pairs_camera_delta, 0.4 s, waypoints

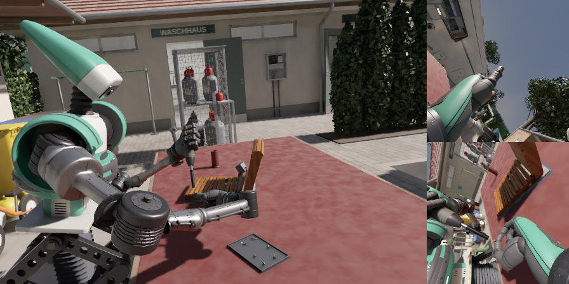R -64 173 945, -96 -1 27, 27 20 94, 0, tips 18 41 106, 19 53 108, 6 45 62, -10 43 56, -22 42 51. L -107 -43 940, -27 -29 -92, -94 28 19, 0, tips 67 -95 79, 22 -47 81, 5 -44 79, -11 -38 76, -29 -44 76. Base. Camera 481, -9 -97 -22

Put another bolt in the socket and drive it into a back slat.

R: position x=-2 y=+0 z=+2 rotation rx=+1.3 ry=+6.0 rz=-1.1 thumb thumb_x=+2 thumb_y=+18 thumb_z=-12 index index_x=+4 index_y=-15 index_z=-11 middle middle_x=+0 middle_y=+0 middle_z=+1 ring ring_x=+0 ring_y=-1 ring_z=+0 little little_x=+0 little_y=+0 little_z=+0 | L: position x=+0 y=-1 z=-1 rotation rx=+0.1 ry=+0.0 rz=-0.1 grip=+1 thumb thumb_x=-2 thumb_y=-1 thumb_z=+0 index index_x=+0 index_y=+0 index_z=-3 middle middle_x=+0 middle_y=+0 middle_z=-4 ring ring_x=+0 ring_y=+0 ring_z=-4 little little_x=+0 little_y=+0 little_z=-1 | base forward=+0 left=+0 turn_left=+0.0
